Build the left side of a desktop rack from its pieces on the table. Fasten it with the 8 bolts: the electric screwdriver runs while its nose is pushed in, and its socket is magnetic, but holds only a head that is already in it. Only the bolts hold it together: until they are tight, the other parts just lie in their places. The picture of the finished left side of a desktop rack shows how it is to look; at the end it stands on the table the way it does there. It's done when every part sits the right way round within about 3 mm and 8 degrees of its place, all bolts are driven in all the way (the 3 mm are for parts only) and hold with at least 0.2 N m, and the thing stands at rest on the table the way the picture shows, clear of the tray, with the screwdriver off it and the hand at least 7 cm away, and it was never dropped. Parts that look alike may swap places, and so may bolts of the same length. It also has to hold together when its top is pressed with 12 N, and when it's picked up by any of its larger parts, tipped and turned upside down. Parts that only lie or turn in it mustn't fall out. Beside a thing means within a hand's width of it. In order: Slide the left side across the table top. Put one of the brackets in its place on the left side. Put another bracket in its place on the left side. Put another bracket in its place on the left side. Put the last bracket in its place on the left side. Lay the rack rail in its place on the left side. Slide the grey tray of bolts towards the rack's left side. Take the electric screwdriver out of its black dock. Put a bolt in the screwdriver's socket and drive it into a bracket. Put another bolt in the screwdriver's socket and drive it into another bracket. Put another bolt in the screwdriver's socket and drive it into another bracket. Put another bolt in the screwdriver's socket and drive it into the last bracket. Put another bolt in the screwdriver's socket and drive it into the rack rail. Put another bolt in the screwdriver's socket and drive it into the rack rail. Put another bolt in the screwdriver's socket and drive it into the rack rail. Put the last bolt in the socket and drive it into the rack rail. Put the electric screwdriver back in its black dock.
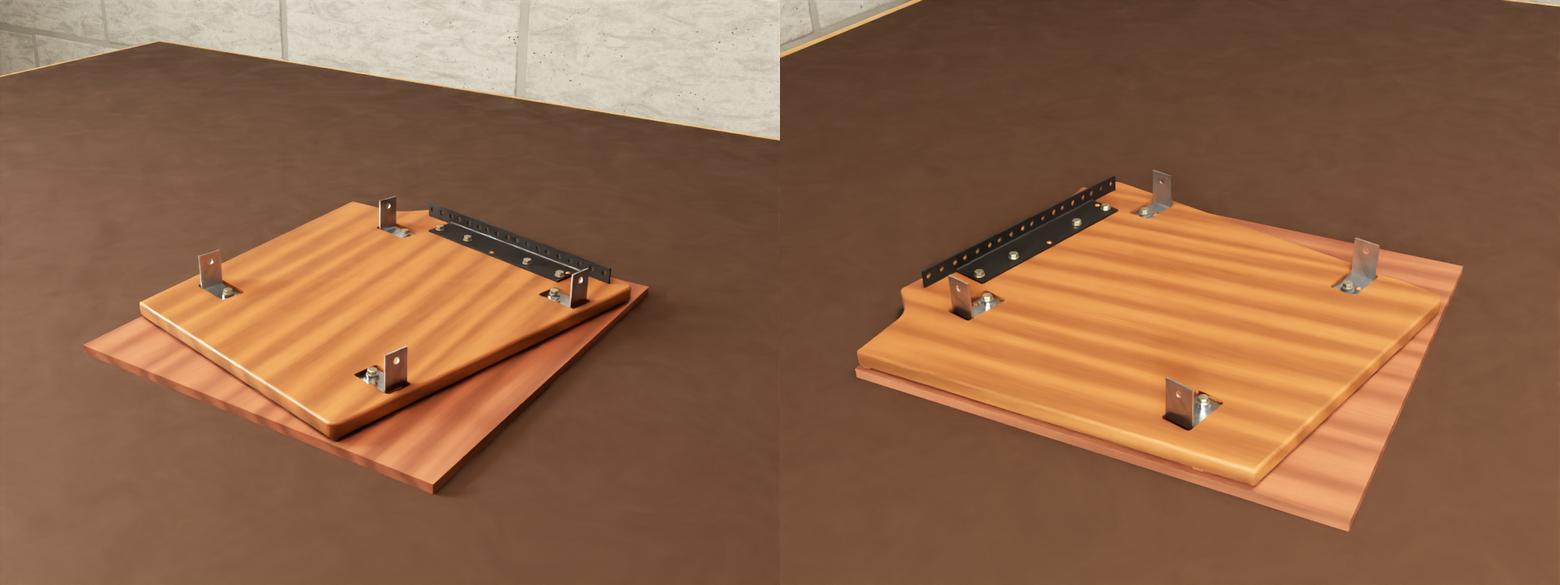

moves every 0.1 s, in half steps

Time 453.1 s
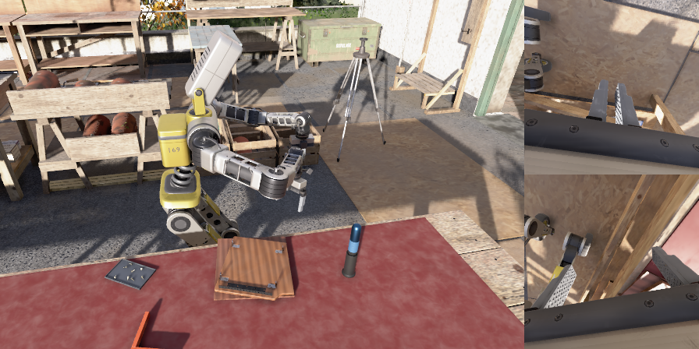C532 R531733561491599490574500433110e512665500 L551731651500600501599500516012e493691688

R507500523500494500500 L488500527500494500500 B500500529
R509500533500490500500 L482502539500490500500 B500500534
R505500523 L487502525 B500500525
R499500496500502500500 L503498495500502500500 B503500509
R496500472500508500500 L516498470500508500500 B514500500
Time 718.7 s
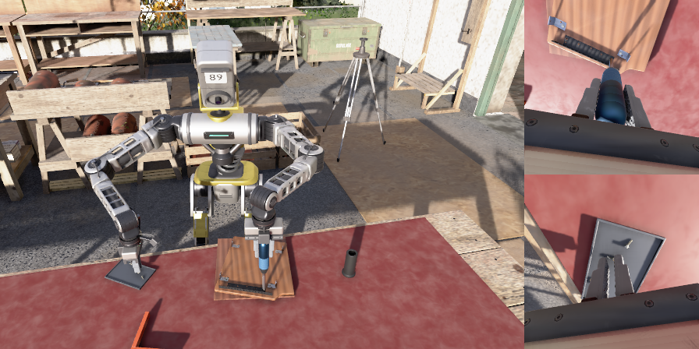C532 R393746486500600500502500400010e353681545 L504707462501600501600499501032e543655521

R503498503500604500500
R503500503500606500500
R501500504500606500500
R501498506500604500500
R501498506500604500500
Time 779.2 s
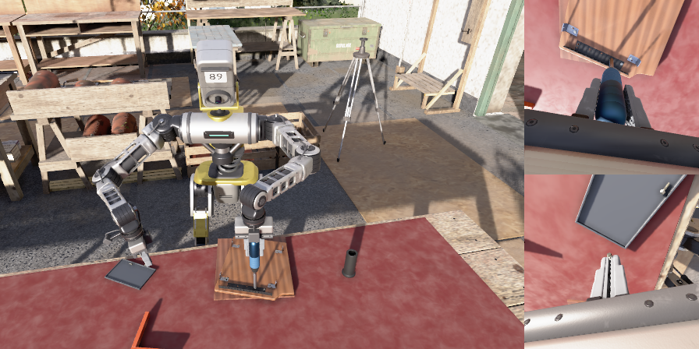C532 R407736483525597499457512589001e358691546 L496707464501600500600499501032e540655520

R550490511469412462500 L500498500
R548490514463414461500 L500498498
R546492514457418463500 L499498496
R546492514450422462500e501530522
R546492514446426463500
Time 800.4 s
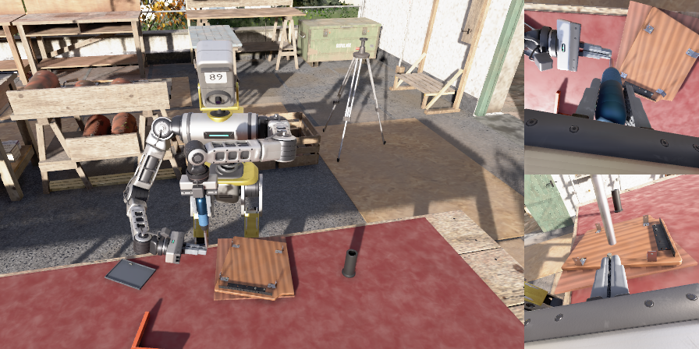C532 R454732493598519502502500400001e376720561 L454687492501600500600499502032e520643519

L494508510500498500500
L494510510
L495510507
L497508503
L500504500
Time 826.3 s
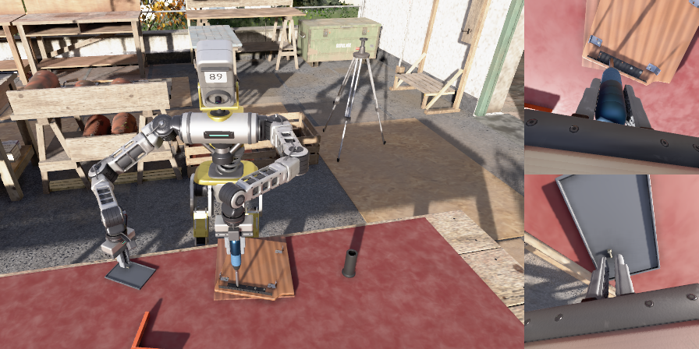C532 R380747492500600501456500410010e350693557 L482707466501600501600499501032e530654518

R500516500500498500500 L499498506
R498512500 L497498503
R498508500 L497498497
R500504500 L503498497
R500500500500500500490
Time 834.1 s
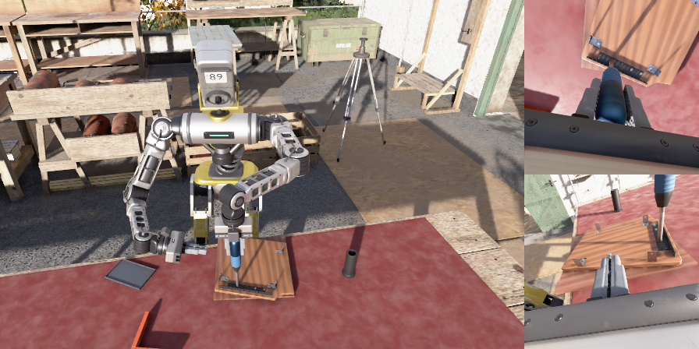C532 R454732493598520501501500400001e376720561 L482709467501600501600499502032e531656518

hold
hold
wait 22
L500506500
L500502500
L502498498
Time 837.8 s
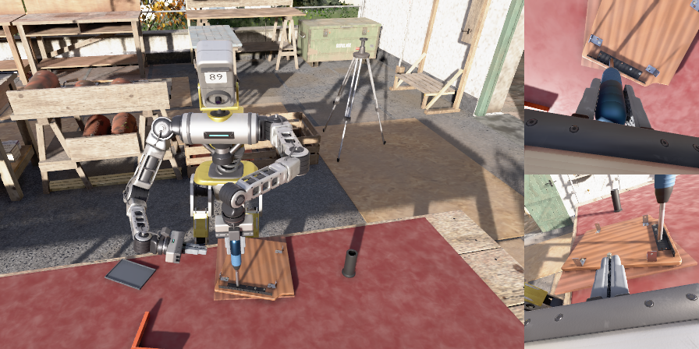C532 R454732493598520501501501400001e376720561 L482707466501600501600499505032e531655518

hold
hold
hold
hold
hold
hold
hold
hold
hold
hold
L500496500
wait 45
L500492500
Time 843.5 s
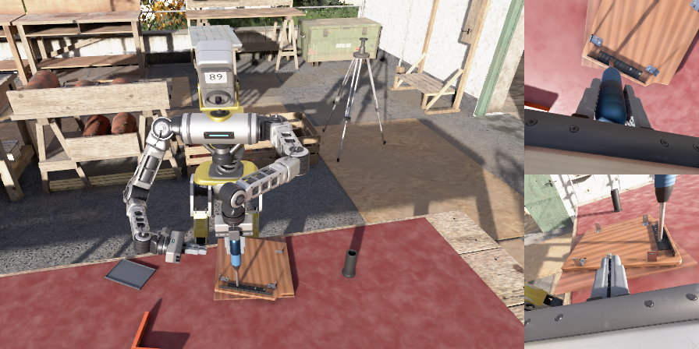C532 R454732493598520501501501400001e376720561 L482707466501600501600499505032e531655518

L500478500500502500500
L498464500500504500500
L500460500500504500500
L498464502500504500500
L490474510
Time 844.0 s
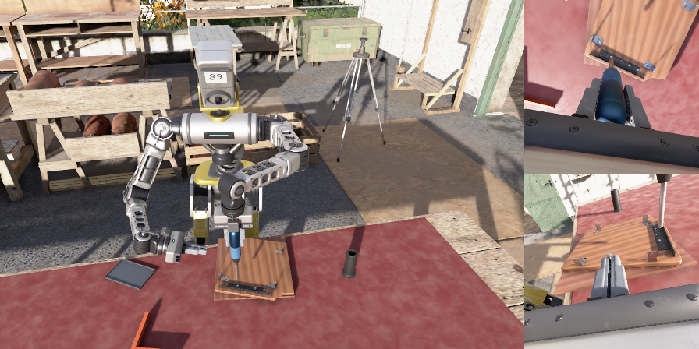C532 R454732493598520501501501400001e376720561 L481699467501600501600499502032e530651518

L478478521e498482502
L462474533
L447466545
L437458555
L436456562
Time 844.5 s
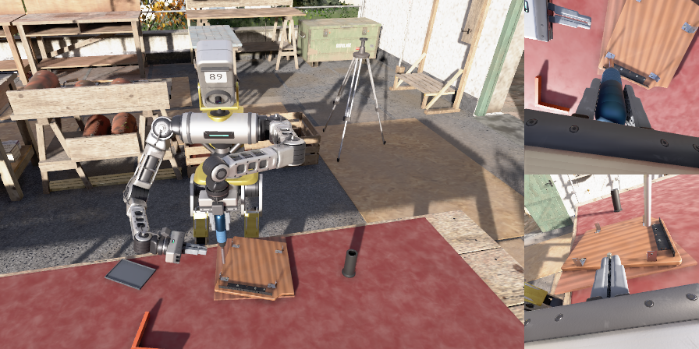C532 R454732493598519501501501400001e376720561 L468690478501600501600499502032e527646519

L438462561
L443474558
L451488548
L463498537
L476504522
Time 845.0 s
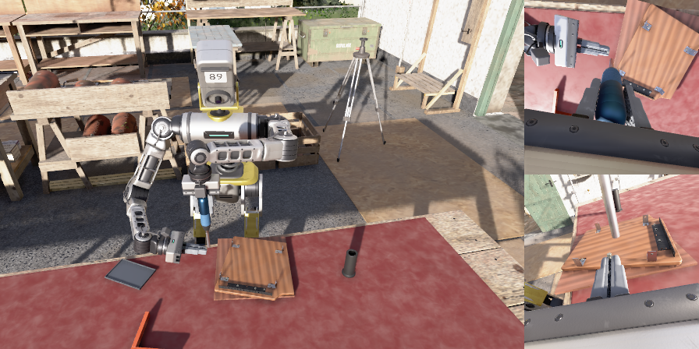C532 R454732493598519501501501400001e376720561 L456686491501600501600499502032e521642519

L486504511
hold
hold
hold
L500498500
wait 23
L497502505
L494506510
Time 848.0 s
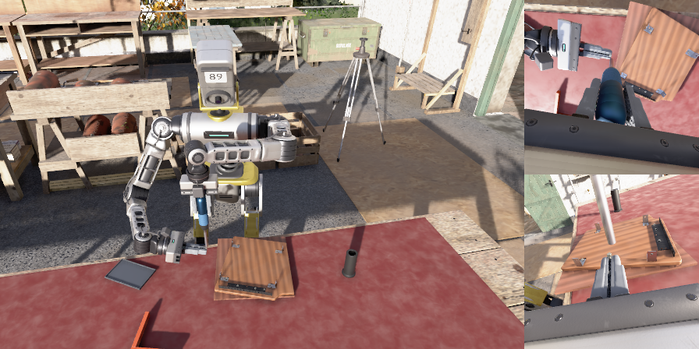C532 R454732493598520501501501400001e376720561 L454687492501600501600499502032e520643519

L494510510500498500500
L495510507
L498508502
L502506502
L502504500
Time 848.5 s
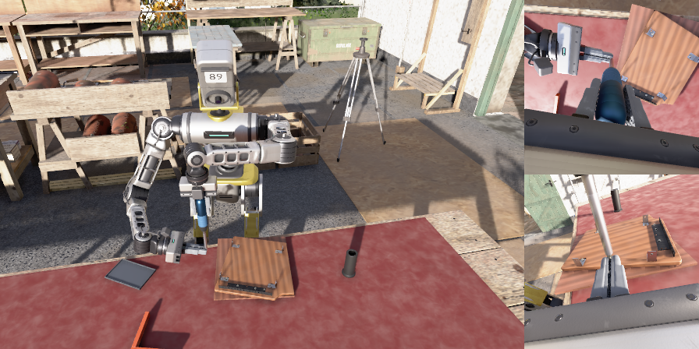C532 R454732493598520501501501400001e376720561 L453690493501600501600499503032e520644518

hold
R500498500 L502498500
L502498502
L502498502
L501498504
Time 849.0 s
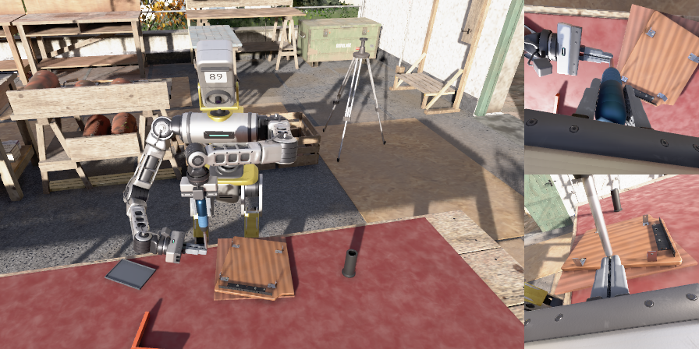C532 R454732493598520501501501400001e376720561 L454690493500600501600500503032e520644518

L497498503
L496498501
L498500498
L499500496500500500500
L501498496
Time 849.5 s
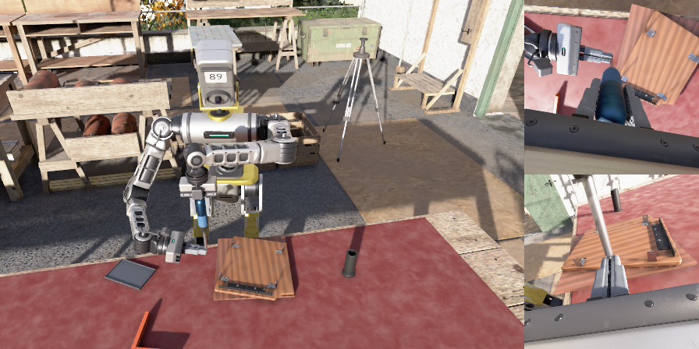C532 R454732493598520501501501400001e376720561 L453690493501600501600499503032e519644518

L503498497
L506498499
L504498501
L503500503
L499500504498504498500
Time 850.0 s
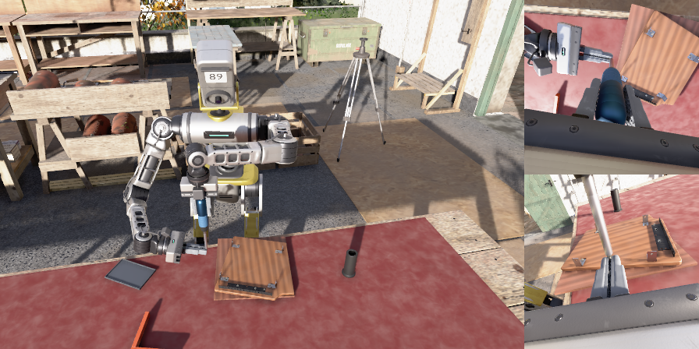C532 R454732493598520501501501400001e376720561 L454690493500600501600500503032e520644518

L498500500500516498500
L498500498500530498500
L500500498500544500500
L500500498500556500500
L500500498500564500500
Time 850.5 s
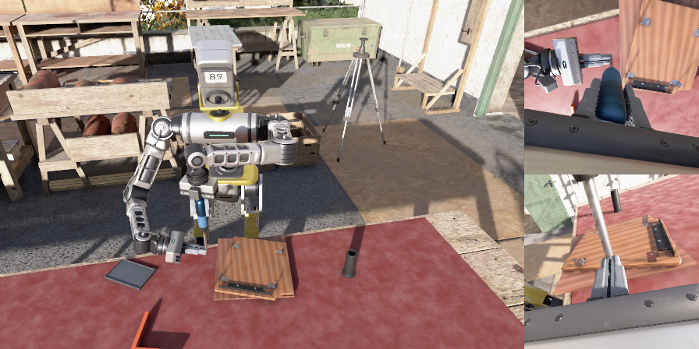C532 R454732493598520501501501400001e376720561 L454690493501600501596499470032e520645518

L498500500498568500500
L500498500498568500500
L500498500498564500500
L500500500500548500500
L500500500500526500500
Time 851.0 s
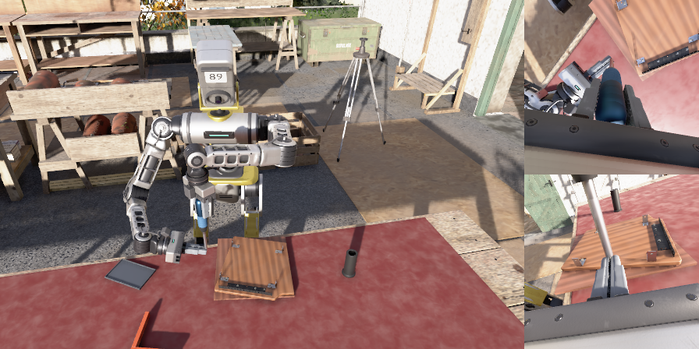C532 R454732493598520501501501400001e376720561 L454691493501600501564500423032e520647518

L500500500498498500500
L502498500498476500500
L502498500500466500500
L500498502500460500500
L498498502498460500500
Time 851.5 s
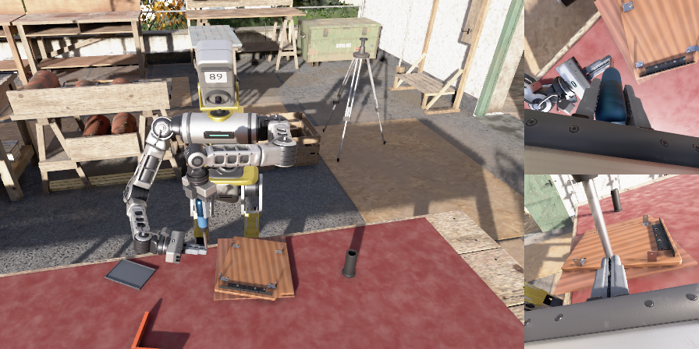C532 R454732493598520501501501400001e376720561 L454691493501600501578500437032e520646518

L496498501500460500500
L498498498500460500500e497490503
L500498498500460500500
L500498500498466500500
L500498500498474500500
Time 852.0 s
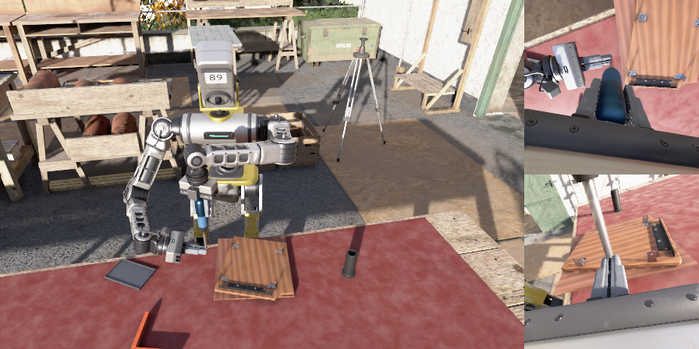C532 R454732493598520501501501400001e376720561 L453690493501600501594499466032e519645518

L500498500498486500500
L502498498500494500500
hold
hold
hold
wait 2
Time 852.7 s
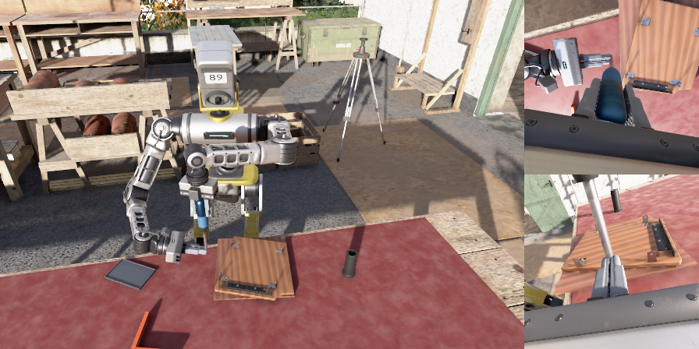C532 R454732493598520501501501400001e376720561 L453691493501600501597499475032e520645518

hold
hold
L500498500
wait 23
R500500500498498500514
R500500500498498500513
R500500500500500500500
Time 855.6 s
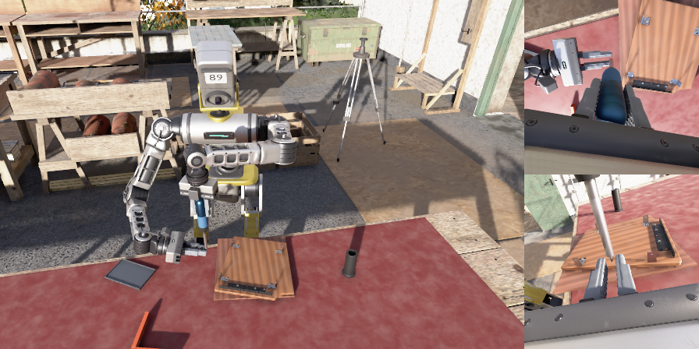C532 R454732493598520502502500400014e376720560 L453691493501600501597499475032e520645518

hold
hold
hold
hold
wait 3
L500494500
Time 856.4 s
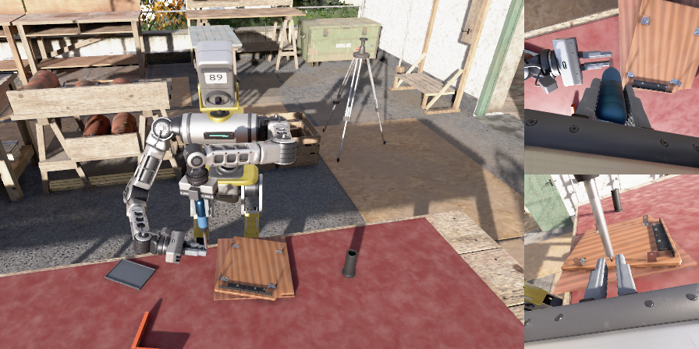C532 R454732493598520502502500400014e376720560 L453690493501600501597499475032e520645518

L500490500
L500486500
R494500501 L505488497
R486500501 L512490489500496500500
R473500500498500500500 L525500468500490500500
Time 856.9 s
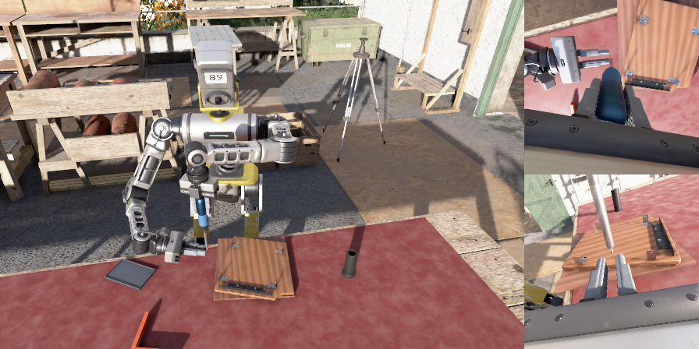C532 R453732493598520502502500400014e375720561 L455688492501600501597499476032e520644519

R461500499495498503500 L541510446500484500500
R451498503484494512500 L552518431500480500500
R448494506470490521500 L557520426498480500500
R450490507456484531500 L555522428498480500500
R455488508445478539500 L553526435500480500500
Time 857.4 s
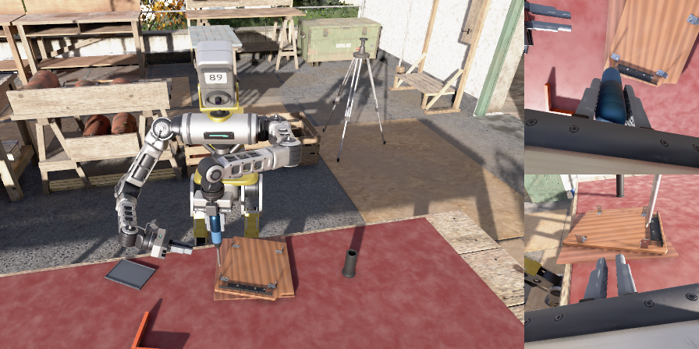C532 R440731494594535503511479403014e366715561 L468693475501600501600499493032e524647518

R455488510440472544500 L540532450500486500500
R455488510441466546500e469462491 L526540470500492500500
R455488510445458545500 L511534485
R453488511449454546500 L505522495
R451486511453452546500 L500510500
